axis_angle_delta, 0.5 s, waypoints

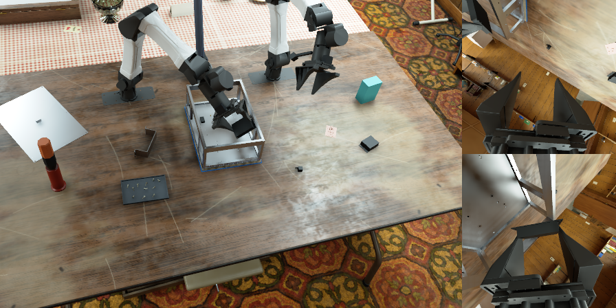R 411 33 901, 58 49 -65, 6 77 63, 67. L 363 279 971, 67 -34 -66, 7 91 -40, 64. Camera 1401 -410 2071, -58 25 -78, 29 95 9

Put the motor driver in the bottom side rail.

right position: 1.3 -1.9 -5.2; rotation: -0.94 -0.34 -0.08 30.3; gripper: 6.3
left position: 1.2 5.7 -2.7; rotation: 0.47 0.87 0.16 32.4; gripper: 6.4
